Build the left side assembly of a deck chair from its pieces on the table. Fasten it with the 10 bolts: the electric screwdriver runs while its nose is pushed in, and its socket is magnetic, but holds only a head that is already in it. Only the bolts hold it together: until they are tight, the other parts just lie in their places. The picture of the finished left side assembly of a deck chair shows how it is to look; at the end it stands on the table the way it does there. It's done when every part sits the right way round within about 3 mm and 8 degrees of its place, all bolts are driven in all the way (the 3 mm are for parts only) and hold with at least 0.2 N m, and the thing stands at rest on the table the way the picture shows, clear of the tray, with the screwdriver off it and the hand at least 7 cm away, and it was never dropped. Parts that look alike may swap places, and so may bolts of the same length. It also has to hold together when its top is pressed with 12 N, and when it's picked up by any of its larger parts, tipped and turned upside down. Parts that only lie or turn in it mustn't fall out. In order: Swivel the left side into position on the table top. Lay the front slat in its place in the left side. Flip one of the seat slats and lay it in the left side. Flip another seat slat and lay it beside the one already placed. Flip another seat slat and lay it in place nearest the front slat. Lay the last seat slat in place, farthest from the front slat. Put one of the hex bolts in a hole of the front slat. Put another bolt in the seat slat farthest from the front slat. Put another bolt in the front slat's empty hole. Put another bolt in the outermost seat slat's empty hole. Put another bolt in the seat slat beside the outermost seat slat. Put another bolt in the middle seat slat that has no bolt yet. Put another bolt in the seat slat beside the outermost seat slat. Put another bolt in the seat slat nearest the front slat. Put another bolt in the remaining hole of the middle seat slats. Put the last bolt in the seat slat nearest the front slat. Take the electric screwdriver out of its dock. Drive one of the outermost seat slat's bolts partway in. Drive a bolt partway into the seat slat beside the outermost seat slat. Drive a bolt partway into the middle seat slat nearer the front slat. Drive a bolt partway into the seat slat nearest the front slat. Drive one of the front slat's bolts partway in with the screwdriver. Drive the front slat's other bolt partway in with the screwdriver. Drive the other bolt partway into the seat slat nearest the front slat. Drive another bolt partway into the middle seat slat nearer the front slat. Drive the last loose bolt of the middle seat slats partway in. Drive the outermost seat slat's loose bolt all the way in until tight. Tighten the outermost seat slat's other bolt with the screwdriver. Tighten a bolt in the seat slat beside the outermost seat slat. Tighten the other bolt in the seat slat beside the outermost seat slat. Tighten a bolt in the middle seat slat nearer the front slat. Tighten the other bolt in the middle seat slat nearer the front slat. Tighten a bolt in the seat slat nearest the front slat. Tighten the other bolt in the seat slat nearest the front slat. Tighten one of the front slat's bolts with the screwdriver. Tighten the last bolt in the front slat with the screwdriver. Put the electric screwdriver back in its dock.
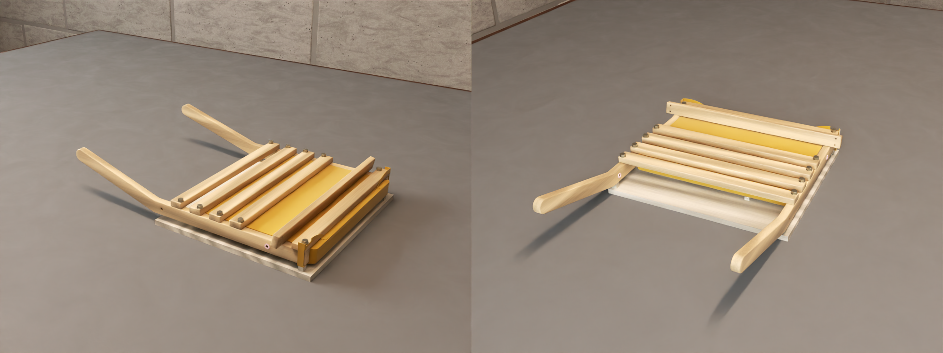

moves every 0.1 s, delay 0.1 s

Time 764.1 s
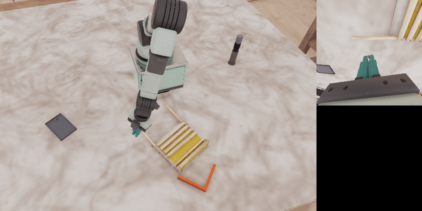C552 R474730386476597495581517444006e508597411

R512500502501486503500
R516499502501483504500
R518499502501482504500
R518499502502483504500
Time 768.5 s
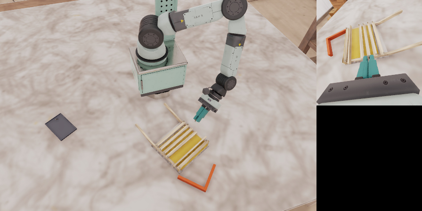C552 R546735408443563447433501574006e577622472

hold
hold
R500500500
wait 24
R499500499
R492500494
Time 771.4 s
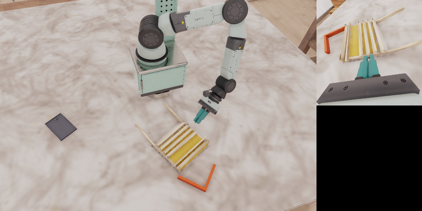C552 R547738408443562447432500574006e578626472

R486501489
R488504490
R493507494
R498507498500499500500
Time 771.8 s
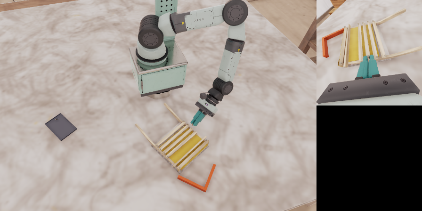C552 R542739404442562447432500574006e579629470

R500506499
R501505500
R501503500
R500502500
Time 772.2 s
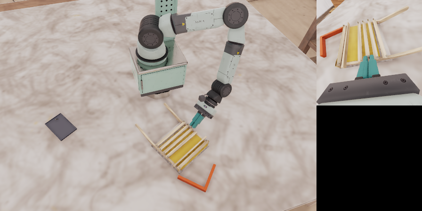C552 R542741403443562446432500573006e579631470

R500502500
R500502501
R500502501
hold
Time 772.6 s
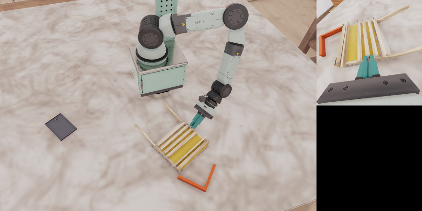C552 R542742404443562446432500573006e580632470

R501501500
hold
hold
hold
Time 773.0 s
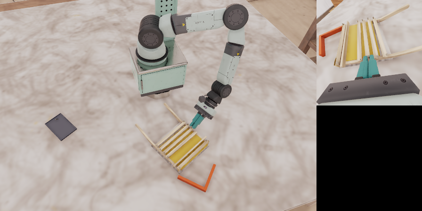C552 R542742404443562446432500573006e580632470

hold
hold
hold
hold
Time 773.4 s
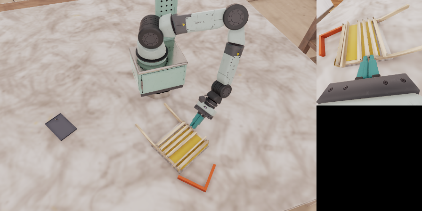C552 R542742404443562446432500573006e580632470

R500501500
hold
R500501500
R500500500501500500504
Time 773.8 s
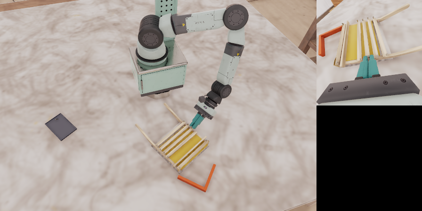C552 R542743404443562446432500573006e580633470

hold
hold
hold
R501498501
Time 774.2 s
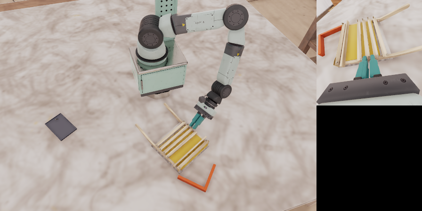C552 R542743404443563447432500573010e580632469

R501494501
R502490502500500500505
R503487503
R503488503
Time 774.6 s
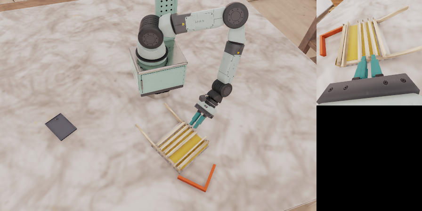C552 R543740404443563447432500573015e579630470

hold
hold
hold
hold
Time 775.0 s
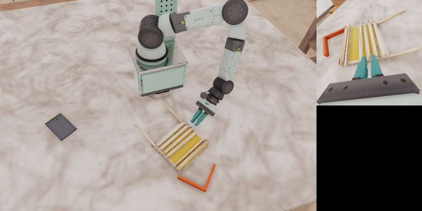C552 R543737405443563447432500573015e578626470

hold
hold
hold
hold
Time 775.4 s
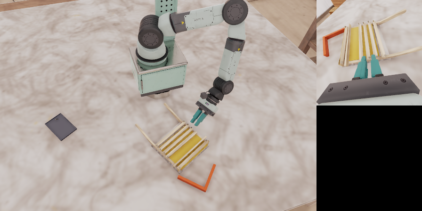C552 R543737405443563447432500573015e578626470

hold
hold
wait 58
R500498500499501500500
R498489499498502498500
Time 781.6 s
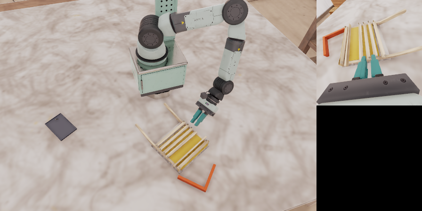C552 R543737405443563447432500573015e578626470

R496481497498503496500
R493485495496507493500
R489495492493510490500
R487500491492512488500
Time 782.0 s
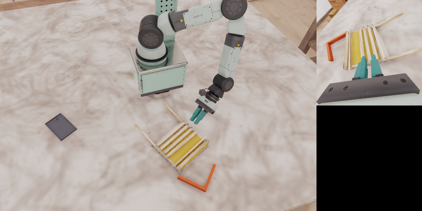C552 R542732404444564448436507577015e576621470

R487502491492512488500
R487501491493512488500
R487500491493512488500
R486499491493512489500
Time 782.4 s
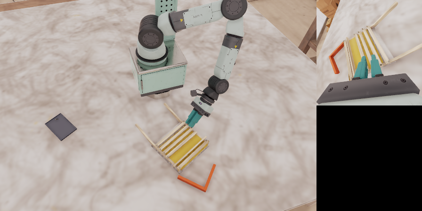C552 R536732399446568450455527585015e576622469

R487500491493512489500
R485500491493513488500
R484500491493513489500
R485500491494513489500
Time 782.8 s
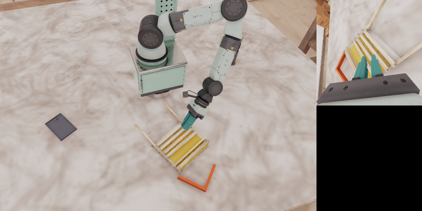C552 R530732395450572453478542588015e576622466

R485500492494513489500
R484501493494513489500
R484500493494513490500
R484499493494513490500
